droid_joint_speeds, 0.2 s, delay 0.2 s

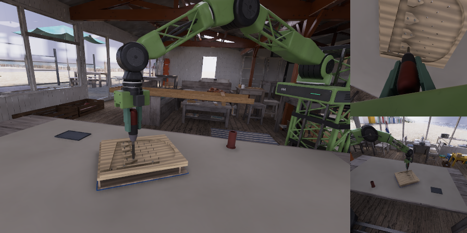R joints -13 72 50 1 59 69, 1114 254 165, 0 1 -100, -83 -56 0, 32. Torso joints 815. Base. Camera 1117 843 379, -24 -93 -26, -97 24 5

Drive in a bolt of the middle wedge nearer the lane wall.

[0.06, 0.00, -0.03, 0.00, 0.03, -0.05, 1.00, 0.000, 0.000, 0.000, 0.00]
